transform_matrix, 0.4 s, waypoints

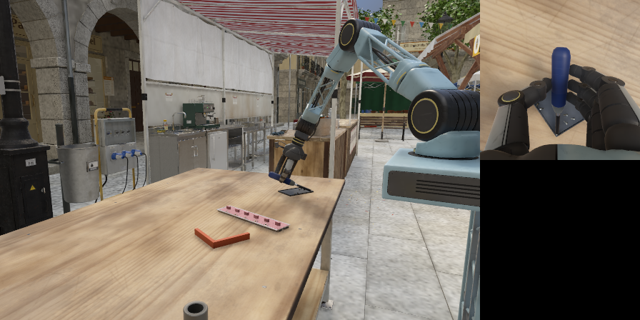R 707 -421 833, 35 17 -92, 44 -90 0, 25, tips 0 -26 175, 30 23 178, 0 23 177, -30 23 177. Base. Camera 82 1012 1177, 51 -84 -16, -86 -52 0
matrix: 0.828 0.439 0.348 0.707 0.406 -0.898 0.167 -0.421 0.386 0.003 -0.922 0.833; gripper: 0.025; thumb: 0.000 -0.026 0.175; index: 0.030 0.023 0.178; middle: 0.000 0.023 0.177; ring: -0.030 0.023 0.177
base: 0.000 0.000 0.000

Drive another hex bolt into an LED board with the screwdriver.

matrix: 0.828 0.439 0.350 0.702 0.406 -0.899 0.168 -0.424 0.388 0.003 -0.922 0.831; gripper: 0.010; thumb: 0.000 -0.002 0.166; index: 0.030 0.010 0.173; middle: 0.000 0.010 0.173; ring: -0.030 0.010 0.173
